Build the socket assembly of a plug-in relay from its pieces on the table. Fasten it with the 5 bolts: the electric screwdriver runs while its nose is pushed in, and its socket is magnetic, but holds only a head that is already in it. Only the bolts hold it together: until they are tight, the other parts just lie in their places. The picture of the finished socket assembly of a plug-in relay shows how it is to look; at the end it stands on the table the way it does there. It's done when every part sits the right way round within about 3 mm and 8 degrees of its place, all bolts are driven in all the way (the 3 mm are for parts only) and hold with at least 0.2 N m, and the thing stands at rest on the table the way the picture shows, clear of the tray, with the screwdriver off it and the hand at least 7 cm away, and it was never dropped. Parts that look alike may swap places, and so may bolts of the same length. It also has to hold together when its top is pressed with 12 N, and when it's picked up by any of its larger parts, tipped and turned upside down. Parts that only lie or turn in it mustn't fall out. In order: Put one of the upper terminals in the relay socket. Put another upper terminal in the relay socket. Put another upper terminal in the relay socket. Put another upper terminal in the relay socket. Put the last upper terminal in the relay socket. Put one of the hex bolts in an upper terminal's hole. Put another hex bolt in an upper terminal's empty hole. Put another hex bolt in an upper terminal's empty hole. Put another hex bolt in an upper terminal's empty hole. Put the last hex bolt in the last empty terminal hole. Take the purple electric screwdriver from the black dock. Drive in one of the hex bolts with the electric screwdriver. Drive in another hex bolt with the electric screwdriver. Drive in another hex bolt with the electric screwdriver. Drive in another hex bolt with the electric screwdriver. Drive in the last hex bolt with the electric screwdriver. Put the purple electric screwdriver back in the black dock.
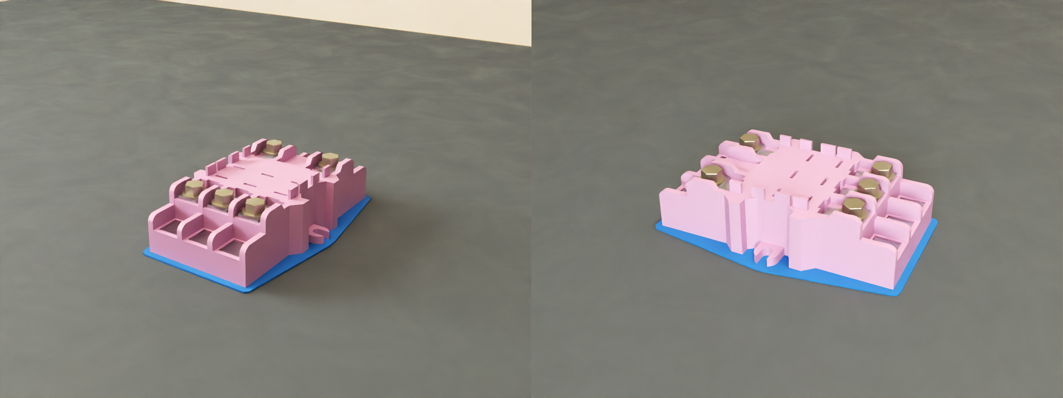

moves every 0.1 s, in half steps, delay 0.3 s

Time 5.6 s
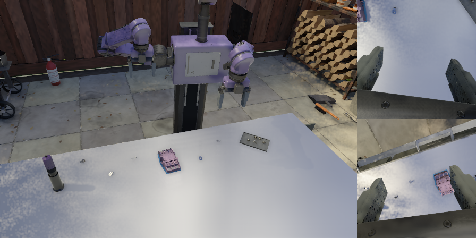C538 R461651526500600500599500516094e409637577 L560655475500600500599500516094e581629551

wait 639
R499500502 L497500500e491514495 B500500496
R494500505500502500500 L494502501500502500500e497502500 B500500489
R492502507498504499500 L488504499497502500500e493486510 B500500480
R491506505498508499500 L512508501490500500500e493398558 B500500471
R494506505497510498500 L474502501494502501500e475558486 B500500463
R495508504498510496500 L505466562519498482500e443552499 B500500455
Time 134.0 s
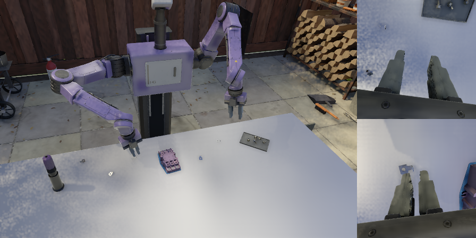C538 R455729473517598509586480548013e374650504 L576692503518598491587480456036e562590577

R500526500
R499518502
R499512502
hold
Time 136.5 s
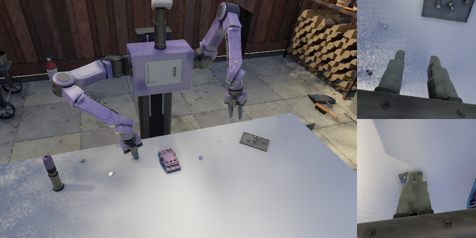C538 R455736473517598509586480548000e375652502 L576692503518598491587480456036e562590577

hold
hold
hold
hold
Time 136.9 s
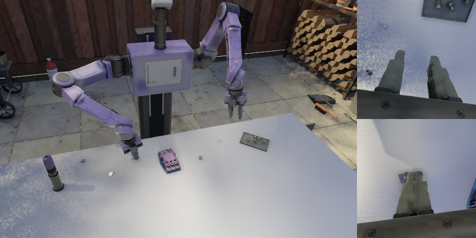C538 R455736473517598509586480548000e375652502 L576692503518598491587480456036e562590577

hold
hold
hold
hold
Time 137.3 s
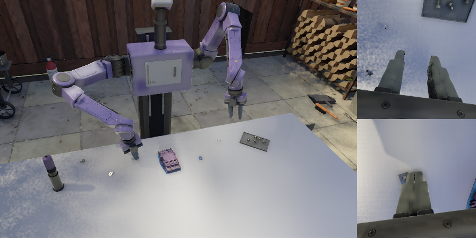C538 R455736473517598509586480548000e375652502 L576692503518598491587480456036e562590577

hold
hold
hold
hold
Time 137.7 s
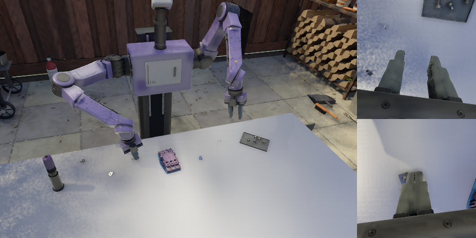C538 R455736473517598509586480548000e375652502 L576692503518598491587480456036e562590577

hold
hold
hold
hold
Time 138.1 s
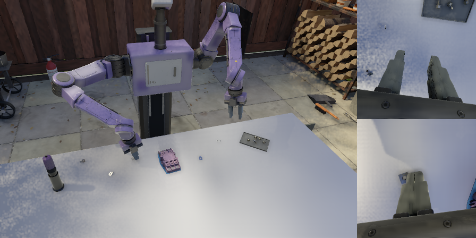C538 R455736473517598509586480548000e375652502 L576692503518598491587480456036e562590577

hold
hold
hold
hold
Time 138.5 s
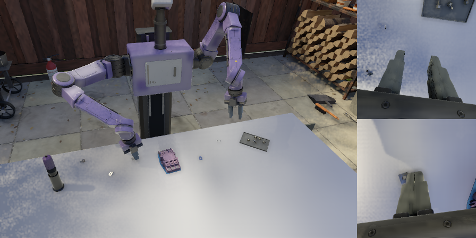C538 R455736473517598509586480548000e375652502 L576692503518598491587480456036e562590577

hold
hold
hold
hold
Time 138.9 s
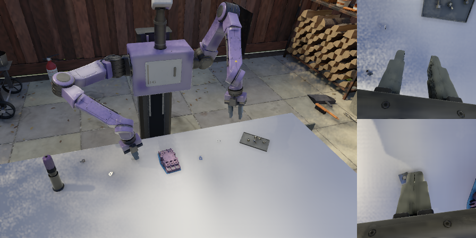C538 R455736473517598509586480548000e375652502 L576692503518598491587480456036e562590577

hold
hold
hold
hold
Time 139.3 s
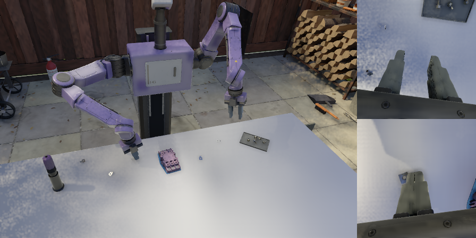C538 R455736473517598509586480548000e375652502 L576692503518598491587480456036e562590577

hold
hold
hold
hold
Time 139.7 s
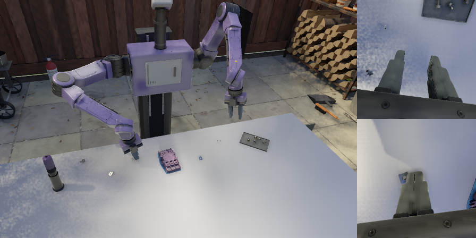C538 R455736473517598509586480548000e375652502 L576692503518598491587480456036e562590577

hold
hold
hold
hold
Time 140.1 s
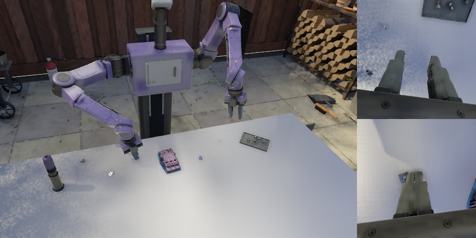C538 R455736473517598509586480548000e375652502 L576692503518598491587480456036e562590577

hold
hold
hold
R500498500 L498500499499500502482
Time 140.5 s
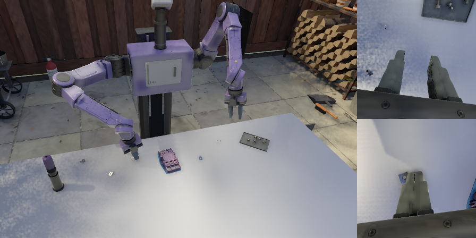C538 R455736473517598509586480548000e375652502 L576692503518598491587480456036e562590577

R500496500 L498498493498502503500
R503490500 L492496484494504511500
R507480500502500497500 L483490467487510523500
R520470503505502491500 L472488448479516537500
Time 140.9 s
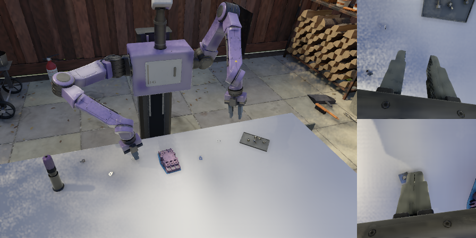C538 R455736473517598509586480548000e375652502 L576692503517598491588481456019e562590577

R544458509510502480500 L461484432471522551500
R571452516518504466500 L452484428465524559500
R600448521525506454500e509514492 L447486431460526565500
R620448527531508443500 L444490439457526566500
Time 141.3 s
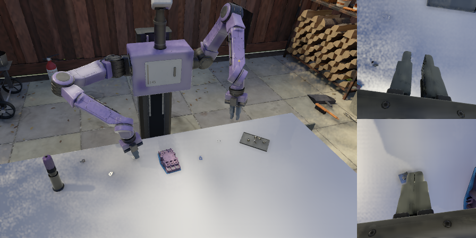C538 R456734473519598510585479547000e375652503 L574690499507599485587487453018e569592579

R632448531535508438500 L441494452454526566500
R637446532536508434500 L441500462456524564500
R635444528538508434500e530552478 L440506477454524563500
R635442525538508434500 L441512488454522563500e582656525
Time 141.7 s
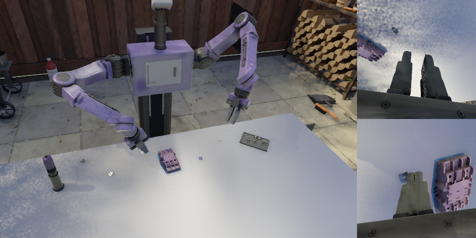C538 R470726476540589520580455541000e376653502 L565688488471590468581505441018e589605582

R634442522538508434500e545576477 L443516499454520560500
R635438521538506434500 L445516509455516559500
R631442523540506435500 L450524519457514553500
R624442522539506436500 L454528527458512551500
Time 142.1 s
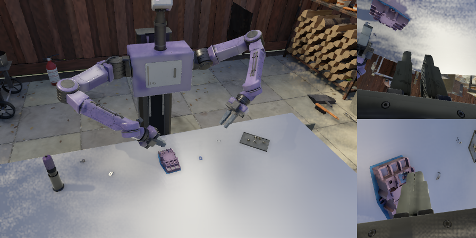C538 R492717481569564534559423525000e382660498 L555689483438564455568516428018e606629586

R611446520537504442500 L457530533459512550500
R593454516531504450500 L458534536461512548500
R564468512522504464500 L452534536462510546500
R540482508513502477500e530548508 L450534532466508542500
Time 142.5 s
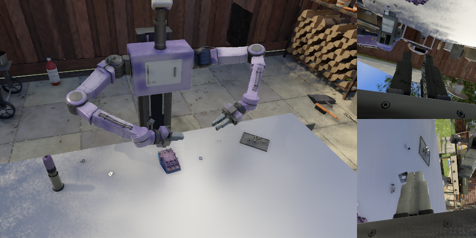C538 R514708485586528542528404505000e391673494 L547692485419531451556516418018e612648589

R518492503506502489500 L449524521473504532500
L457514510484502521500
L469504501
L482502501
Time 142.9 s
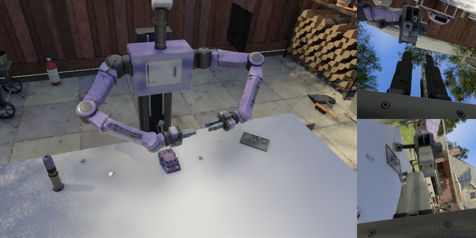C538 R527702487590502543506401491000e400684494 L540698491412498453546512412018e612658586

L490500500499500502500
hold
hold
hold
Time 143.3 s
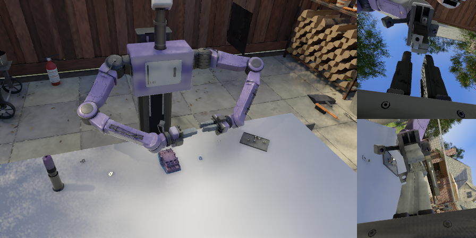C538 R527701487590500543504401490000e401686494 L534699492412487454545510411018e611662582

hold
hold
hold
hold
hold
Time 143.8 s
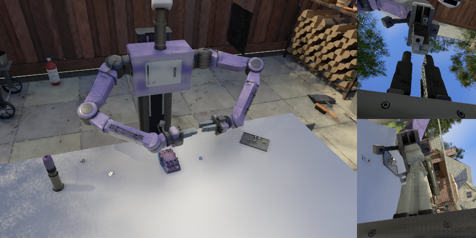C538 R527701487590500543504401490000e401686494 L533699492412487454545510411018e611662581

hold
hold
hold
hold
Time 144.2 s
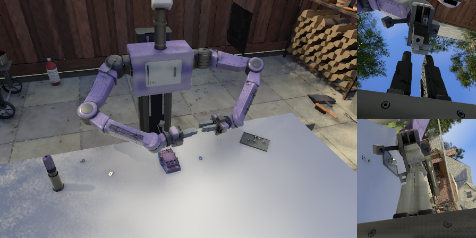C538 R527701487590500543504401490000e401686494 L533699492412487454545510411018e611662581

hold
hold
hold
hold
hold
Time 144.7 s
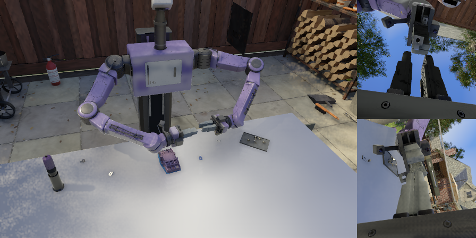C538 R527701487590500543504401490000e401686494 L533699492412487454545510411018e611662581

hold
hold
hold
hold
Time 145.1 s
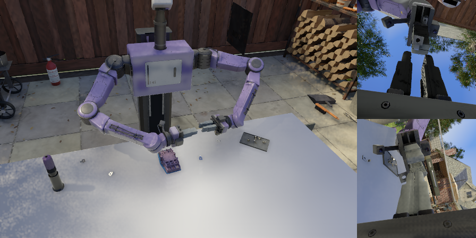C538 R527701487590500543504401490000e401686494 L533699492412487454545510411018e611662581

hold
hold
hold
hold
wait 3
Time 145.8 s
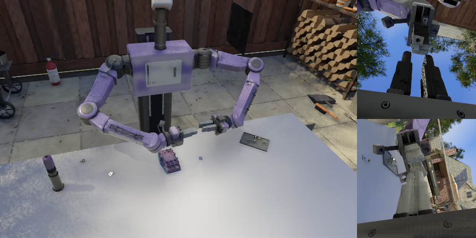C538 R527701487590500543504401490000e401686494 L533699492412487454545510411018e611662581

hold
hold
hold
hold
hold
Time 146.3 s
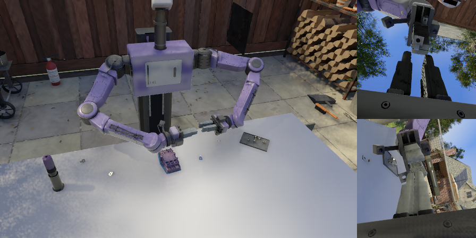C538 R527701487590500543504401490000e401686494 L533699492412487454545510411018e611662581

hold
hold
hold
hold
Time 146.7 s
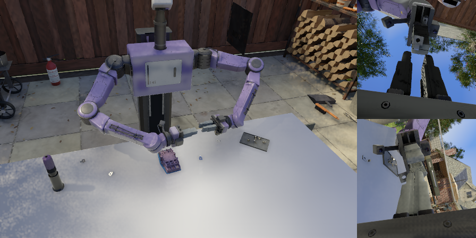C538 R527701487590500543504401490000e401686494 L533699492412487454545510411018e611662581

hold
hold
hold
hold
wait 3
